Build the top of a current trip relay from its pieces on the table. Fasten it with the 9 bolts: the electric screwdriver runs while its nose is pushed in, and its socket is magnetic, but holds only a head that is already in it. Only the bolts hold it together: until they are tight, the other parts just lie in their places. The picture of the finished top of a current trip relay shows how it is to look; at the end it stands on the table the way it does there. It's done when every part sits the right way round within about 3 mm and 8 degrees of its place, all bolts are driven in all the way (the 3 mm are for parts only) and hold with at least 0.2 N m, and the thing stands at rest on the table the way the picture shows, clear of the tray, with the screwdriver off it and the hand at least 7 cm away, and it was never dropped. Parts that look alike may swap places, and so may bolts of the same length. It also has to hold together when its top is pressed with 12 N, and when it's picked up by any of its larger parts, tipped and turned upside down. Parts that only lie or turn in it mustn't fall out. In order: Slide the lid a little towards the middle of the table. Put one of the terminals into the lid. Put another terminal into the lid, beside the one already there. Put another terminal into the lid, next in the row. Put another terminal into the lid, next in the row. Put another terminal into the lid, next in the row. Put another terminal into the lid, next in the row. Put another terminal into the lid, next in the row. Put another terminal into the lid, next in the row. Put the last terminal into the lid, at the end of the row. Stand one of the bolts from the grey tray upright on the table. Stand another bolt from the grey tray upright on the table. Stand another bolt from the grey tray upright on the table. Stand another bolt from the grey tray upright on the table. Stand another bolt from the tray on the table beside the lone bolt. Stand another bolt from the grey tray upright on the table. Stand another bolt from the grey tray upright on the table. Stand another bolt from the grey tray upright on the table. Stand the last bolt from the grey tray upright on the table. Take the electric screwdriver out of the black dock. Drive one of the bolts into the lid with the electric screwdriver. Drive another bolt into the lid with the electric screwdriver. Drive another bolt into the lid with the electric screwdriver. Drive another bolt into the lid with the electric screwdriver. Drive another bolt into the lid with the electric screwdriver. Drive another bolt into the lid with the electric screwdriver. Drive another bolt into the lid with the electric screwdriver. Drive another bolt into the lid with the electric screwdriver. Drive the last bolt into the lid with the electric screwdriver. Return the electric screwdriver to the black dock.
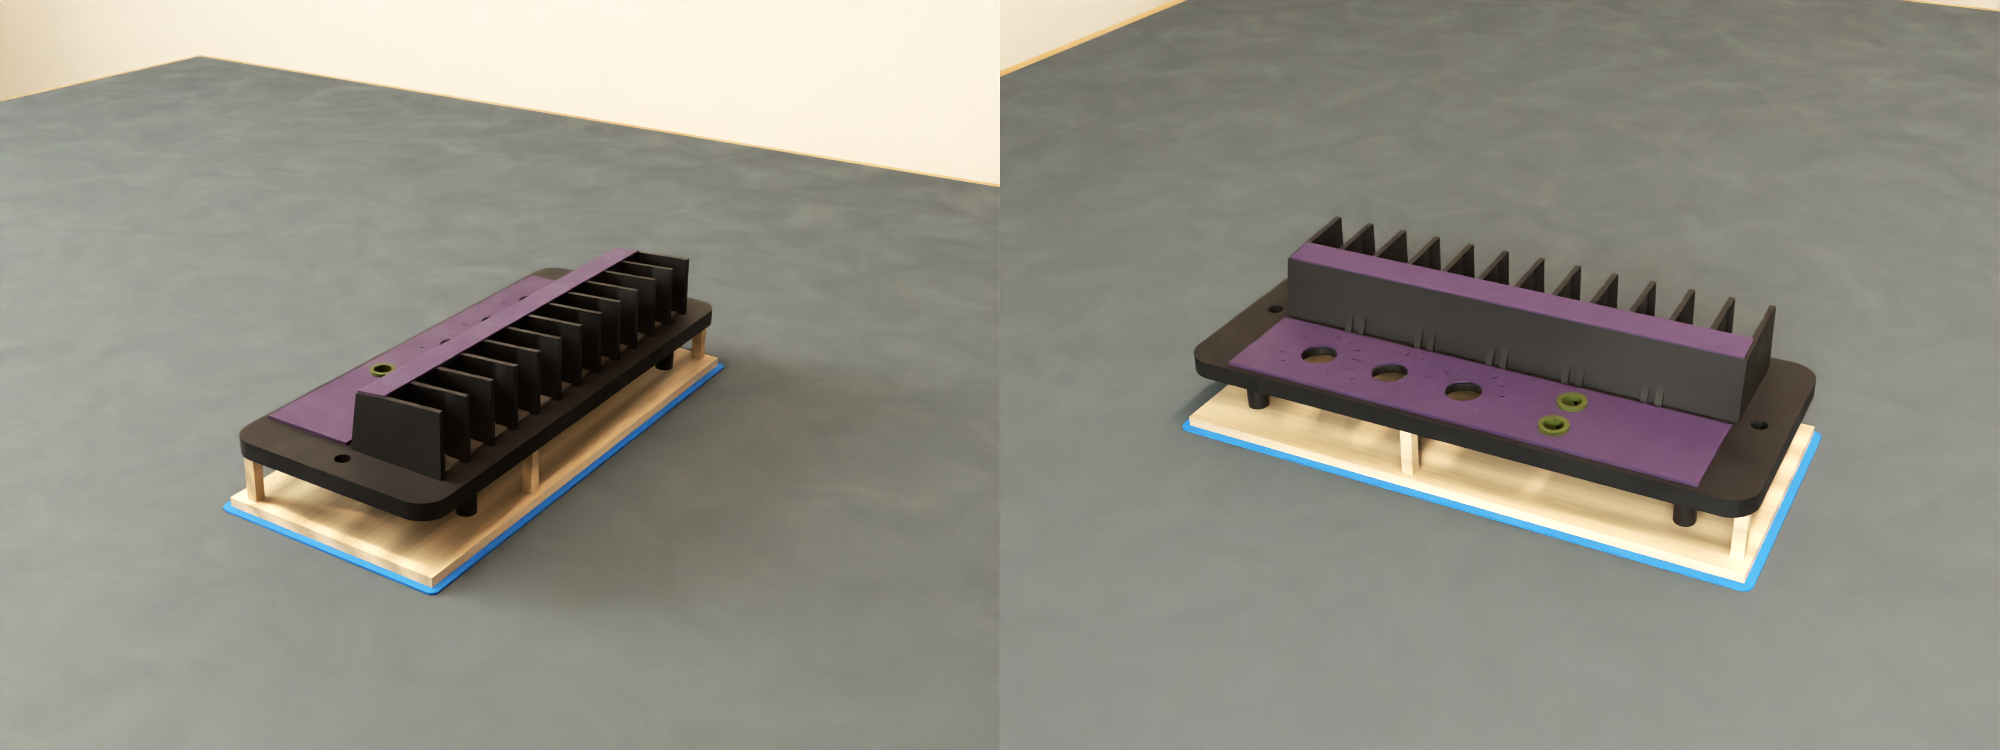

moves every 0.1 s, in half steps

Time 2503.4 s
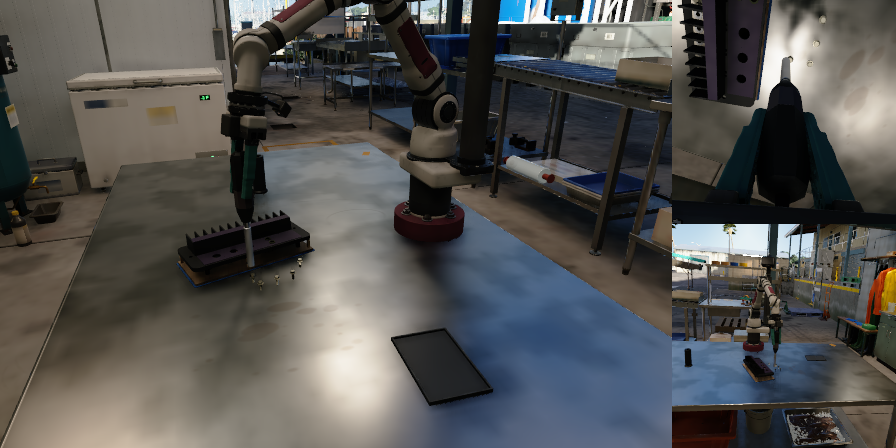C523 R453572455485598487566500425033

R506500492500466500500
R504500492500470498500
R502504494500478500500
R500508498500484500500
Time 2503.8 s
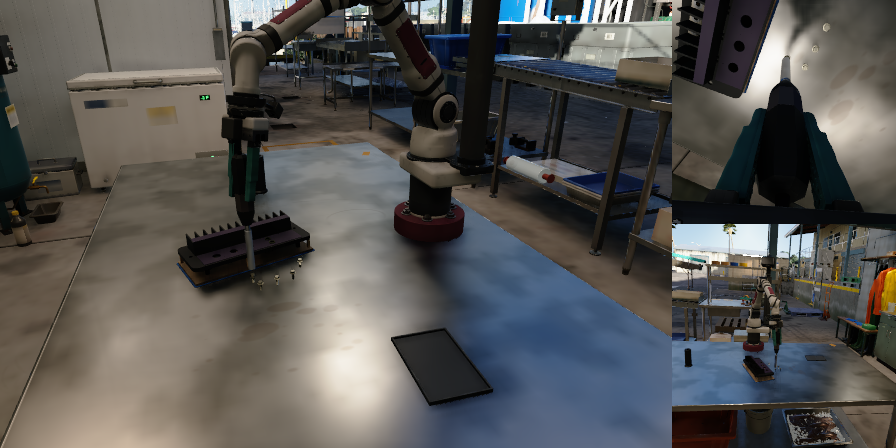C523 R454573453488598485580500440033

R500506498
R500506498500496500500
R500504500
R502502502
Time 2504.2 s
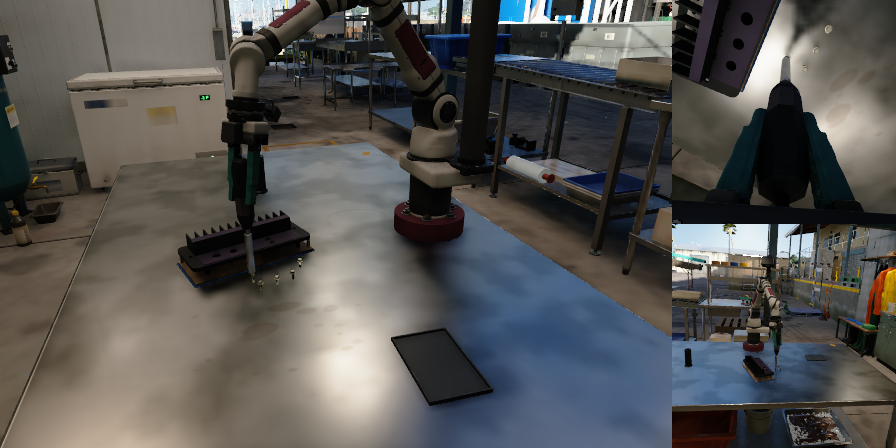C523 R454575453489598484582500442033

R502500502
R500500500
hold
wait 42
R500500500
